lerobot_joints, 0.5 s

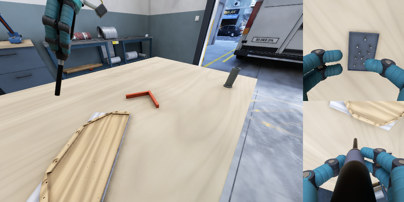R joints 77 49 -49 81 100 -85 -112, 532 -113 257, -1 45 -89, -92 34 18, 19, tips 0 -18 144, 12 18 146, -12 18 145. L joints 50 67 -38 108 79 -98 11, 423 312 151, 0 1 -100, -82 57 1, 30, tips 0 24 130, 12 -23 131, -12 -23 131. Torso joints 486. Base. Head -46 36. Camera 169 -63 298, 56 -58 -59, -72 -70 0
{"right_j1.pos": 77.0, "right_j2.pos": 49.4, "right_j3.pos": -49.0, "right_j4.pos": 80.5, "right_j5.pos": 99.7, "right_j6.pos": -85.5, "right_j7.pos": -112.4, "right_grip.pos": 15, "right_thumb_x.pos": 0.0, "right_thumb_y.pos": -17.9, "right_thumb_z.pos": 143.6, "right_index_x.pos": 11.5, "right_index_y.pos": 18.4, "right_index_z.pos": 145.5, "right_middle_x.pos": -11.5, "right_middle_y.pos": 17.9, "right_middle_z.pos": 145.3, "left_j1.pos": 50.2, "left_j2.pos": 67.2, "left_j3.pos": -38.2, "left_j4.pos": 108.0, "left_j5.pos": 78.7, "left_j6.pos": -97.6, "left_j7.pos": 10.7, "left_grip.pos": 24, "left_thumb_x.pos": 0.0, "left_thumb_y.pos": 24.1, "left_thumb_z.pos": 129.6, "left_index_x.pos": 11.5, "left_index_y.pos": -23.1, "left_index_z.pos": 130.7, "left_middle_x.pos": -11.5, "left_middle_y.pos": -23.2, "left_middle_z.pos": 130.8, "t1.pos": 485.7, "forward.pos": 0.0, "left.pos": 0.0, "turn_left.pos": 0.0, "pan.pos": -45.9, "tilt.pos": 36.0}

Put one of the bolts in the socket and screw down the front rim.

{"right_j1.pos": 76.9, "right_j2.pos": 49.4, "right_j3.pos": -49.0, "right_j4.pos": 80.4, "right_j5.pos": 99.8, "right_j6.pos": -85.5, "right_j7.pos": -112.5, "right_grip.pos": 3, "right_thumb_x.pos": 0.0, "right_thumb_y.pos": 8.6, "right_thumb_z.pos": 129.5, "right_index_x.pos": 11.5, "right_index_y.pos": -3.5, "right_index_z.pos": 136.5, "right_middle_x.pos": -11.5, "right_middle_y.pos": -3.7, "right_middle_z.pos": 136.3, "left_j1.pos": 50.3, "left_j2.pos": 67.1, "left_j3.pos": -38.3, "left_j4.pos": 108.0, "left_j5.pos": 78.6, "left_j6.pos": -97.7, "left_j7.pos": 10.8, "left_grip.pos": 24, "left_thumb_x.pos": 0.0, "left_thumb_y.pos": 24.0, "left_thumb_z.pos": 129.6, "left_index_x.pos": 11.5, "left_index_y.pos": -23.2, "left_index_z.pos": 130.6, "left_middle_x.pos": -11.5, "left_middle_y.pos": -23.3, "left_middle_z.pos": 130.7, "t1.pos": 485.9, "forward.pos": 3.1, "left.pos": 47.9, "turn_left.pos": 0.0, "pan.pos": -45.8, "tilt.pos": 36.0}
